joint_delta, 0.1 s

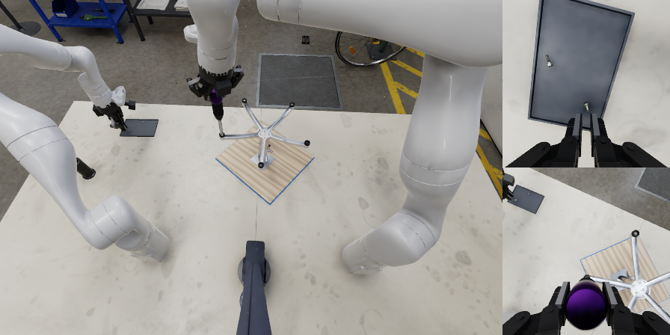R joints 37 24 -38 73 30 73 130, 385 124 1139, 33 18 -93, 44 -90 -2, 36. L joints -44 51 -28 86 28 50 81, 532 580 807, 0 0 -100, -96 -26 0, 9. Camera -93 4 1570, 51 3 -86, 6 -100 0

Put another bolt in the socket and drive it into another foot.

R501502501504502497498491 L500500500500500500500501
